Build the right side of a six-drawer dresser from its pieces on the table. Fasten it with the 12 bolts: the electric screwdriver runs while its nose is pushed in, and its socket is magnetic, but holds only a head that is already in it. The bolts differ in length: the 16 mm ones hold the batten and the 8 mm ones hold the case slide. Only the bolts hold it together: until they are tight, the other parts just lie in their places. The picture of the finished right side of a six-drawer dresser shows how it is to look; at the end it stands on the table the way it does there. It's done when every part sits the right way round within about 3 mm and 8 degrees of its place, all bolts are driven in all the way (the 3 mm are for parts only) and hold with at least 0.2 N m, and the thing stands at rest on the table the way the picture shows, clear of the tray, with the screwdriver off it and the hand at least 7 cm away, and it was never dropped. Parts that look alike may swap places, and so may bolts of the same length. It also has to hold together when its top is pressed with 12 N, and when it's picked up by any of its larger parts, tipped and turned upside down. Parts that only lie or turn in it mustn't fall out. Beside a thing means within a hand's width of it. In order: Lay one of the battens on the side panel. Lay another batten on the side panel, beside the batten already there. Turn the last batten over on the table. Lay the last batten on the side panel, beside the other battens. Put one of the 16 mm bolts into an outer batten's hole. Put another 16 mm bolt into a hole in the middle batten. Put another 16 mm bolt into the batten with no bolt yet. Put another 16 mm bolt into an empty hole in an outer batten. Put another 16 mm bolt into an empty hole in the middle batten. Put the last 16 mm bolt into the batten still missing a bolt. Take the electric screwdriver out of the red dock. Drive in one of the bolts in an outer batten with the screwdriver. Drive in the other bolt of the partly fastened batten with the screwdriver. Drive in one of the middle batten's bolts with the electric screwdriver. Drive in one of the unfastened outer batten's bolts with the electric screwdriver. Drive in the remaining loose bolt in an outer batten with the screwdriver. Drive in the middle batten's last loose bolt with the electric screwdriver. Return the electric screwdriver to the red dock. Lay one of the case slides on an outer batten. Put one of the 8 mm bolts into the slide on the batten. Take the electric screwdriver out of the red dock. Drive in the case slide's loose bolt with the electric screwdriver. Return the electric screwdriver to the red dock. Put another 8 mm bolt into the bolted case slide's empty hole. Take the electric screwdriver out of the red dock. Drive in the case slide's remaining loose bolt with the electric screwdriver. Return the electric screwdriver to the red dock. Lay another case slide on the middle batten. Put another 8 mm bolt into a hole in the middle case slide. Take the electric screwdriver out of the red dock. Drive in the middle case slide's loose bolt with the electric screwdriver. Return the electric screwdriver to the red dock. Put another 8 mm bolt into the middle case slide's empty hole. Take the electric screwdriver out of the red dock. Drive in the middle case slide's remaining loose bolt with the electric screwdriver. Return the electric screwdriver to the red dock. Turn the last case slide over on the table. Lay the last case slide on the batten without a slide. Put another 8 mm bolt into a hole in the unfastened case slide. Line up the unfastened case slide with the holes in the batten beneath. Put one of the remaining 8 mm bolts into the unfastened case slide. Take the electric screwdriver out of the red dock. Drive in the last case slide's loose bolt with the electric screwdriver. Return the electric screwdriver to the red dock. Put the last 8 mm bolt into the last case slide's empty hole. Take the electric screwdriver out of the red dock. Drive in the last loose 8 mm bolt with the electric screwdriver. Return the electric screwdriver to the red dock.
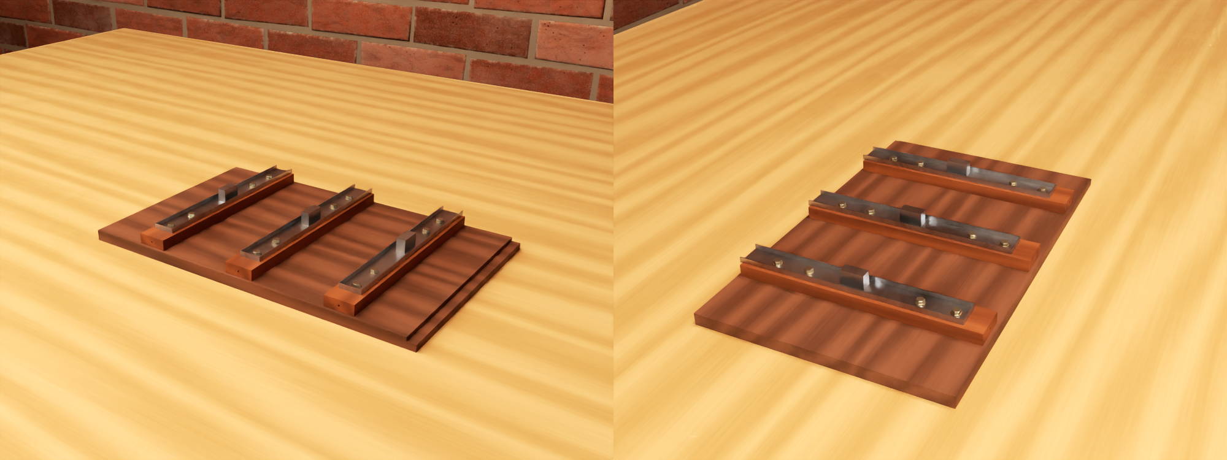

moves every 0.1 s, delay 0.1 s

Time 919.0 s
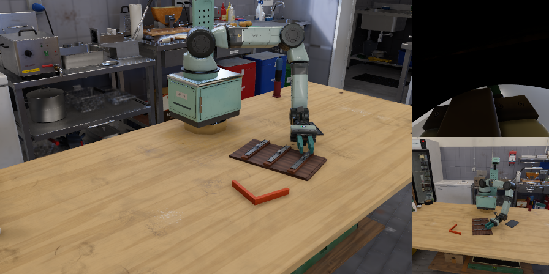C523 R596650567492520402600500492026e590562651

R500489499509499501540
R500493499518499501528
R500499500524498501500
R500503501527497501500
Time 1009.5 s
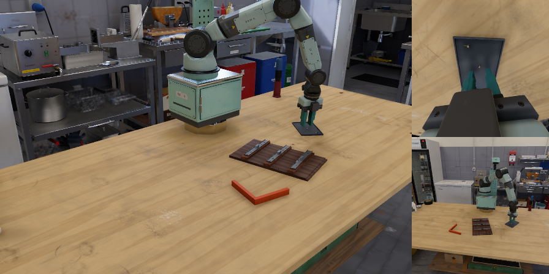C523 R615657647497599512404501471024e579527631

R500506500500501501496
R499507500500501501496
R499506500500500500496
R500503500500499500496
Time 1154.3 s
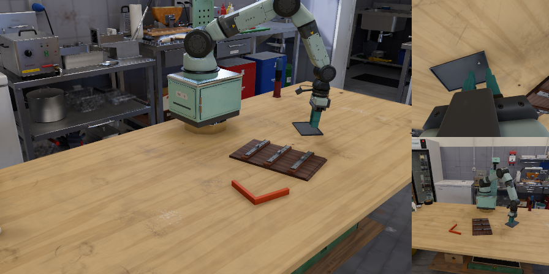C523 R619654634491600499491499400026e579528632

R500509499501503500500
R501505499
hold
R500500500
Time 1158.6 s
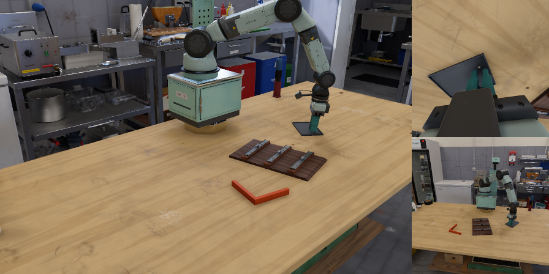C523 R619659634491600502485500401013e581532632

hold
hold
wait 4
R500501501
hold
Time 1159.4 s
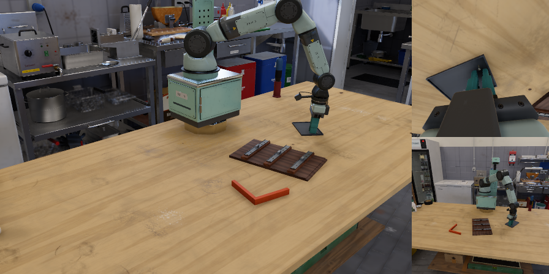C523 R619660634491600501484500401013e581532632

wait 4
R500500499
hold
R501499499
hold
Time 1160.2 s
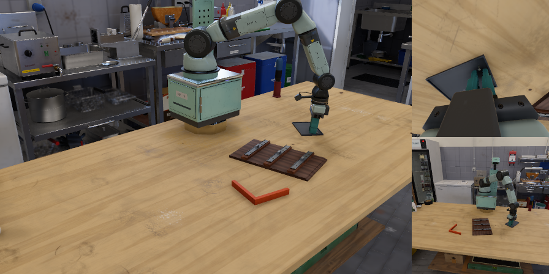C523 R619660634491600501484500401013e581532632

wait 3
R500500500500500500495
hold
hold
R500500500500500500497
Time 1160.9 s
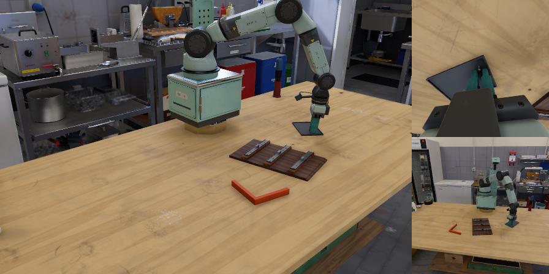C523 R619660634491600501484500401006e581532632

hold
hold
R500500500500500500504
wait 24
R500496499
R499486499501501500500
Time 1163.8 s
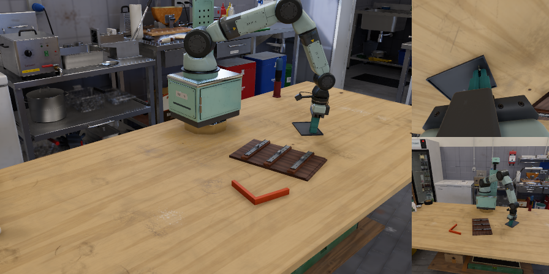C523 R619660634491600501484500401005e581532631

R497478495503505500500
R493476486507513499500
R488479478510520499500
R486485474513523499500
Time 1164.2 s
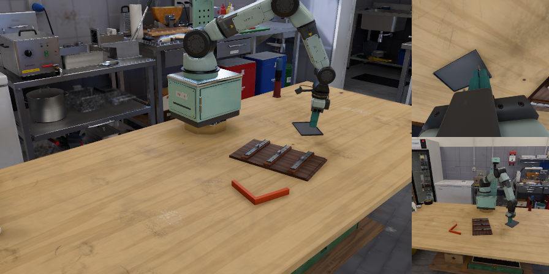C523 R616650628494599512467509406005e574524621

R486490472514524499500
R486494471514524500500
R487496470515525500500
R487497469515525500500
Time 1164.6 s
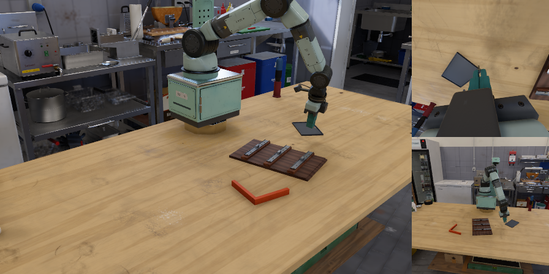C523 R610647615503594533435527429005e562524599

R487498470515524501500
R488498471516524501500
R487498471517525501500
R487498471517524502500
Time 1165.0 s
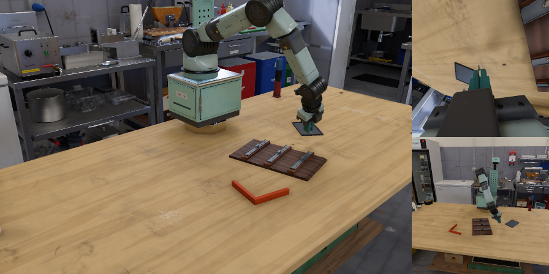C523 R605646603517584551415539465005e548530581

R487498469517523502500
R488498469518522501500
R488499469518521501500
R486499467519522502500
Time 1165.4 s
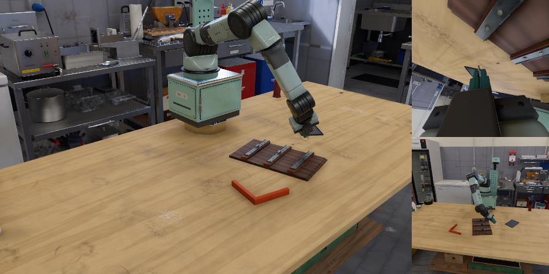C523 R599645589535570563409540506005e533539569

R487497468520521502500
R488496468521520501500
R487497466521519501500
R486497465521517501500
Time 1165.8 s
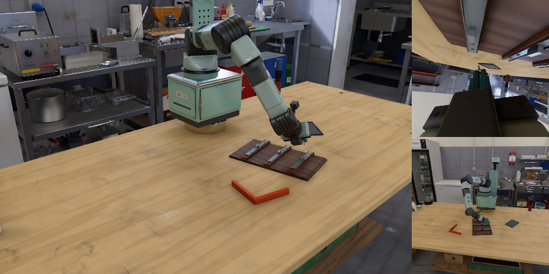C523 R593644575553550568415530544005e520550562

R484498462521517501500
R485499462521516500500
R486501465520515499500
R486504467519513499500
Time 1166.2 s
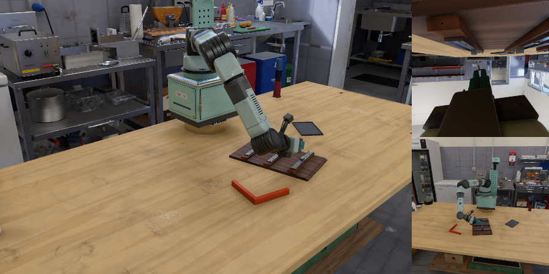C523 R587643559569529566429511570005e510563558

R489508474515509499500
R493511484509505500500
R496513492505503500500
R499512498
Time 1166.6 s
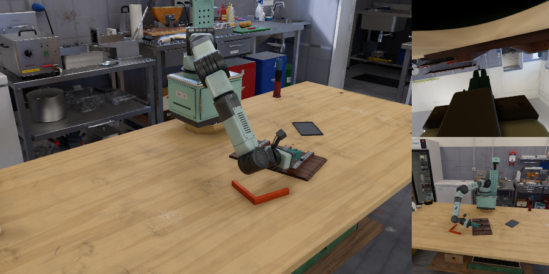C523 R583647551576519563436499577005e508576558

R500510501
hold
hold
hold
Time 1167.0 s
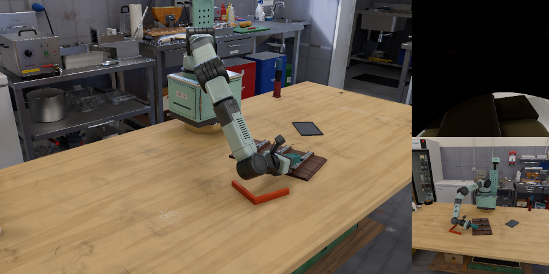C523 R583650551576518562437499577005e508578559

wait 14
R501501499
R501502499501500499500
R501502499
R501501499
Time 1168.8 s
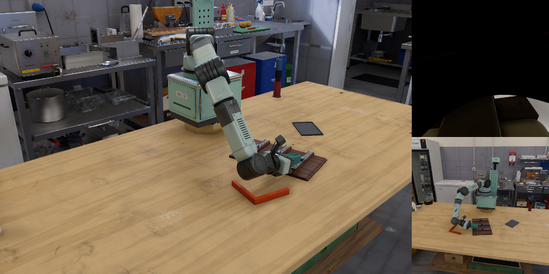C523 R584650551576517563437499577005e509580559

hold
hold
R500501500
hold
R500501500
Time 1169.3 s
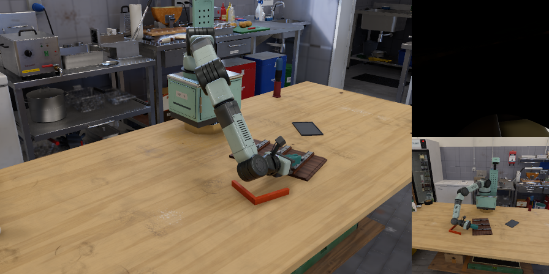C523 R584651550576517563437499577005e509580559

hold
R500501500
hold
hold
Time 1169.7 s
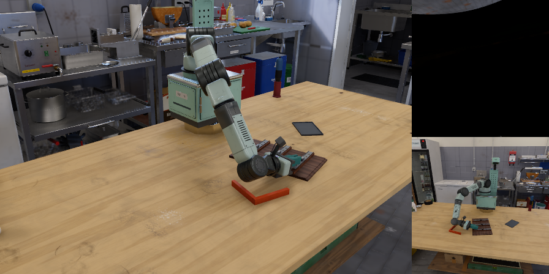C523 R584651550576517563437499577005e509581559

hold
R500501500
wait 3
R500501500
hold
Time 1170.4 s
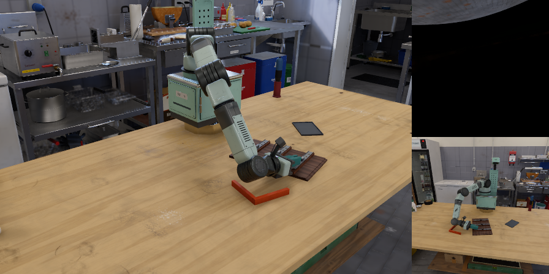C523 R584652550576517563437499577005e509581559

hold
hold
R500501500
hold
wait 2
